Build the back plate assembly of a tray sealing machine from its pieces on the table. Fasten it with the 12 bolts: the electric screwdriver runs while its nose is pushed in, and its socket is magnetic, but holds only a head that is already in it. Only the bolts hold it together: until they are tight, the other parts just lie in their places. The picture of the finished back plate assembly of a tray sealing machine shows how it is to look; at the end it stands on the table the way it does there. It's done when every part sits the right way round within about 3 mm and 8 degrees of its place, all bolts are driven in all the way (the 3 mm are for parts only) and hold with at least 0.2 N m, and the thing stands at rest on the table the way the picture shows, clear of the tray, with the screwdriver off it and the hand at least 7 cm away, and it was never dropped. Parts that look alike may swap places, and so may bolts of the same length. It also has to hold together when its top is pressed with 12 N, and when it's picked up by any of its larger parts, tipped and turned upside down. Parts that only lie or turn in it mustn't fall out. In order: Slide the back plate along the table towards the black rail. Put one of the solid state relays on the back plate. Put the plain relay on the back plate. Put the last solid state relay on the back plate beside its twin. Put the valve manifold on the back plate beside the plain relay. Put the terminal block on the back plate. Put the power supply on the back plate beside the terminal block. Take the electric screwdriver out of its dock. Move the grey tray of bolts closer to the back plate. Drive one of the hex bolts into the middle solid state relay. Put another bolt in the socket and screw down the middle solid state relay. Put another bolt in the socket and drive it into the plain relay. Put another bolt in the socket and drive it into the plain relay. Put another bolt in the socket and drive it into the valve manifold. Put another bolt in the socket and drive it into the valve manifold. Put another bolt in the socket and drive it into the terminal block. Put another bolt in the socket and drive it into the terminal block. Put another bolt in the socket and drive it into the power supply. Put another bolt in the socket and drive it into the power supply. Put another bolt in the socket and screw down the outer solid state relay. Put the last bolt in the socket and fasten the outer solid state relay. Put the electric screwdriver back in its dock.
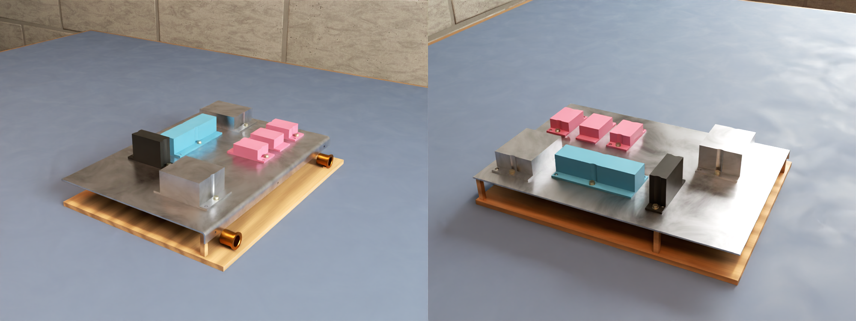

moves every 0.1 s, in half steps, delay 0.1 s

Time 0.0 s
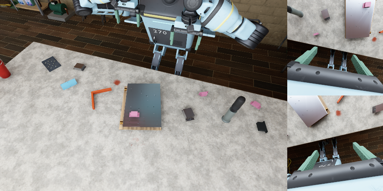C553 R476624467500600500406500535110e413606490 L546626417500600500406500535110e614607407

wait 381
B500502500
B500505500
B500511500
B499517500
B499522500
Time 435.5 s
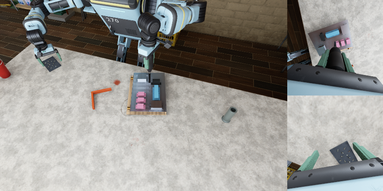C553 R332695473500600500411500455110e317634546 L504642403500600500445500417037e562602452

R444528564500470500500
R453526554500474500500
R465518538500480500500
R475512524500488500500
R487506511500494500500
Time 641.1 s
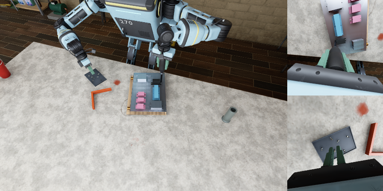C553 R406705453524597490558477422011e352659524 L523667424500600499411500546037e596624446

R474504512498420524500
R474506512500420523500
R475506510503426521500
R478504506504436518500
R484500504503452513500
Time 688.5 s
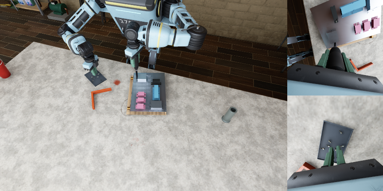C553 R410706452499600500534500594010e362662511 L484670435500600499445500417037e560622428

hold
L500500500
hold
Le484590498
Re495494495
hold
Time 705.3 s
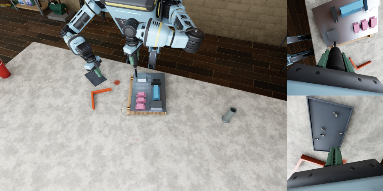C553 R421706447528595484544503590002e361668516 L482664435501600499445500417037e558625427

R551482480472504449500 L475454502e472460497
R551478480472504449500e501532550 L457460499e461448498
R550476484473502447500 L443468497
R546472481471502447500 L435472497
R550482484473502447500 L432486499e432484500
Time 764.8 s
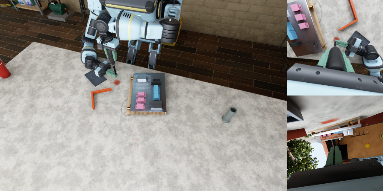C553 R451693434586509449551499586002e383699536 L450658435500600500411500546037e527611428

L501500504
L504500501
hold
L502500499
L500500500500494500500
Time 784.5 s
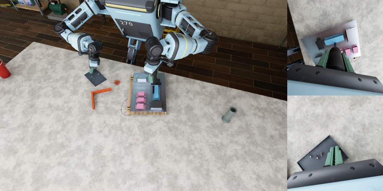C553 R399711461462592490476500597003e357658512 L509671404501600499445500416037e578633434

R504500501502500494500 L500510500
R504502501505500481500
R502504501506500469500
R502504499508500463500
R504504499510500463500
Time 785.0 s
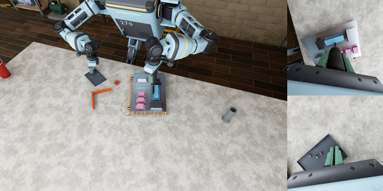C553 R400712462474596493476500597003e355658515 L509672405501600499445500416037e579633434

R504504499508500469500
R502502501506500479500 L501510498
R502500501503500490500
R502502501501500496495
R501502498
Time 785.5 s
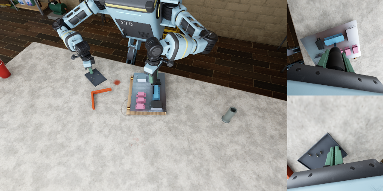C553 R400712462498600499476500597003e352657521 L509672404501600499445500416037e579634434

hold
hold
L498508499500504500500
hold
hold
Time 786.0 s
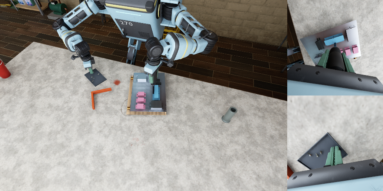C553 R400712462499600500476500597002e352657521 L509672404501600499445500416037e578634434

hold
hold
hold
hold
hold
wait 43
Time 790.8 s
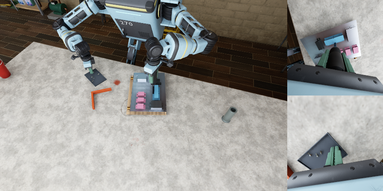C553 R400712462499600500476500597002e352657521 L509672404501600499445500417037e578634434

hold
hold
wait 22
R500498500 L500506500
R502494501 L500504500
R505490497499502498500 L498496499
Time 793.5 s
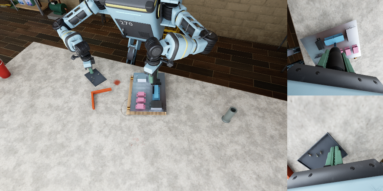C553 R400712462499600500476500597002e352657521 L509672404501600499445500417037e578634434

R510486494496504493500 L498488499
R522484489492508483500 L494476498
R533484486488514476500 L492454500e491474494
R541484480486518467500e493504519 L484446506e489456493
R548486474484520460500 L476446512e484446492
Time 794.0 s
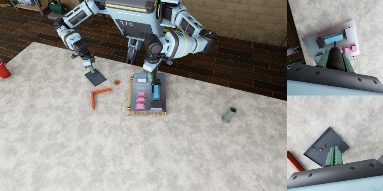C553 R405708459510599493483508598002e351658523 L508666404500600500445500417037e577631433

R551486470482522458500e500516525 L462452519e473452491
R553488473485522457500 L450464526e464458488
R551484470485522455500 L434474532e454462486
R553488473488520453500 L426488538
R553484473488518453500 L421486541
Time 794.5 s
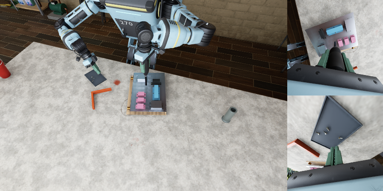C553 R419704452544586475509524597002e351662529 L496656410500600499445500417037e569618430

R551482472490518454500 L420482543
R550482474492516452500 L423484542
R550480474492514450500 L423484540e429480494
R548478474492514450500e524538511 L424484538e430472498
R546476475494512451500 L427486541e433462503
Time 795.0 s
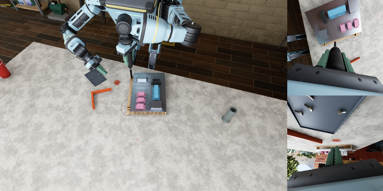C553 R433699444571557459535521591002e355673533 L475652421500600499445500417037e550614426

R543474472494510451500 L427484541
R545488479496508451500 L429496541
R539486479497506458500 L437496535
R534486480497504466500 L451500528
R531492485498502477500 L468510518e472496505
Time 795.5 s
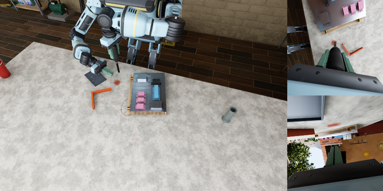C553 R445694437585519451549505587002e367685535 L455650432501600500445500417037e531609428

R523496490499502487500e522524494 L483516510
R514500493 L493514504
R509502496501500498500 L498512501
L498502501
R502502499
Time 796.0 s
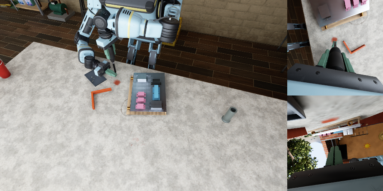C553 R450692434586508449551500586002e373691533 L450653435500600499445500417037e526610428

hold
hold
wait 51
L500504500
L498512499
L498516499
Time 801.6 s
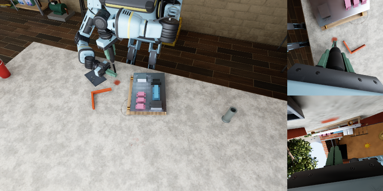C553 R451693434586508449551500586002e373691533 L450654435500600499445500417037e526611428

L498512499
L498506499
L498502501
L499500504
L501500504
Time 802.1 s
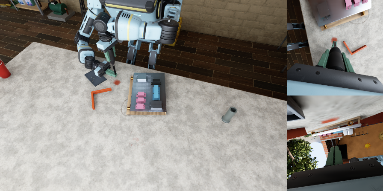C553 R451693434586509449551500586002e373691533 L450657435501600499445500417037e525612428

L504500501
L505500497
L503500495
L499500496
L495500497
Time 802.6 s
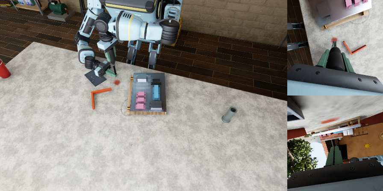C553 R451693434586509449551500586002e373691533 L450657435500600500445500417037e527613427

R499498502 L494500500
L497500505
L500498506
L503500503
L504500499
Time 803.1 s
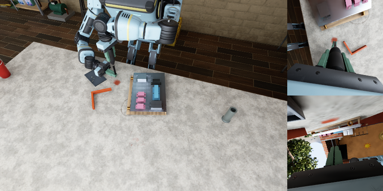C553 R451693434586509449551500586002e373691533 L450658435501600499445500417037e525612428

hold
L501500498
L498500499500510500500
L498500499500524500500
L500500500500544500500
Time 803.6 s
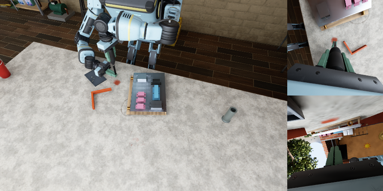C553 R451693434586509449551500586002e373691533 L450658435500600500442500418037e526613427

L500500500500562500500
L502500501500572500500
L502498501500574500500
L500500500500576500500
L500500500500576500500
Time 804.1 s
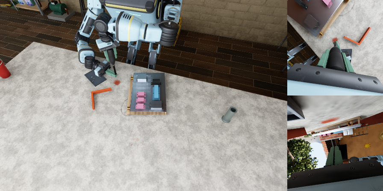C553 R451693434586509449551500586001e373691533 L450658435500600499407500463037e526615427

L500500500499576502500
L502500501499574502500
L502500501500566500500
L500500500500554500500
R500498500 L500500500500536500500
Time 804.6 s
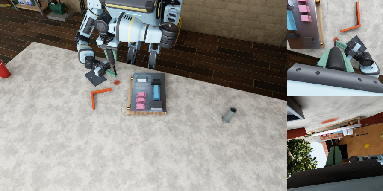C553 R451693434586509449551500586002e373691533 L450658435500600499405500531037e526617427

hold
hold
hold
Le492540498
hold
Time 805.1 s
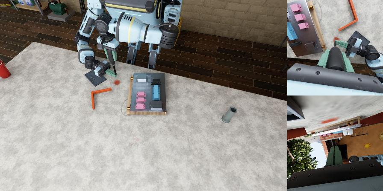C553 R451693434586509449551500586001e373691533 L450658435500600500411500546037e526617427

hold
hold
hold
hold
hold
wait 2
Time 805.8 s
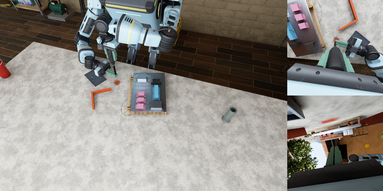C553 R451693434586509449551500586001e373691533 L450658435500600499411500546037e525622427

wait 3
R500500500500500500514
R500500500500500500509 Le502492501
hold
hold
Le502492501
hold
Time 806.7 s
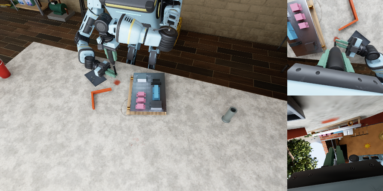C553 R451693434586509449551500586010e373691533 L451658435500600500411500546037e525622427

R501498502 L498496499e504484501
Le504480501
R498498501 L500494500
R488498505 L504488499e506478502
R481498509498500501500e487500511 L509480496
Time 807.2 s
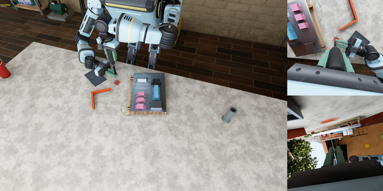C553 R451693435586509449551500586010e374691534 L450658435500600500411500546037e526618427

R477500515492496508500 L523478492e525480498
R473500518485494517500 L541482484
R473496516472490528500 L561482475
R479510517463482538500 L575496466500500500500
R482510514454476548500 L584498462
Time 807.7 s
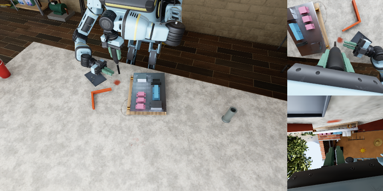C553 R444693438587513452546517587010e369688537 L459654431500600499411500546037e535614426

R484512514447474552500 L586500463
R485510517445470552500 L589504461
R483510516445466550500 L591504460e588508513
R484512514445462550500 L593504461
R484512514446458548500 L591504460
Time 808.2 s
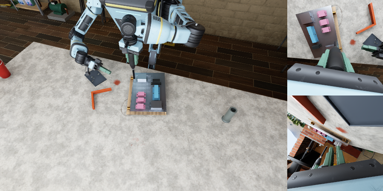C553 R439695443587534463502570571010e365684535 L484655420499600499411500546037e559617427

R482508512447454544500 L591504460
R482510514449452542500e487474478 L591506460e573508530
R482510514450450541500 L589506460
R480510513451446537500 L583510462
R482510514451442535500 L564520469
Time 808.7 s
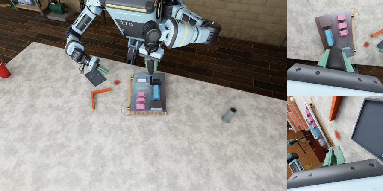C553 R435698446580555477448584518010e361678529 L509656409499600499411500546037e580620435

R482506514452440533500 L543528478
R479506515455438529500 L524534488
R481508516459436529500 L507536496
R481508516460434527500 L500526500
R481506516461430523500 L498516501
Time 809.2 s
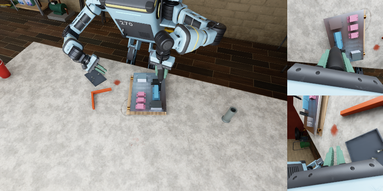C553 R429701450570572493436558449010e360674523 L520665404499600499411500546037e587625439

R481508516464428519500
R480508513466428518500 L500500500
R480508513469426515500e498478475
R479506515472424513500
R479506515475422510500
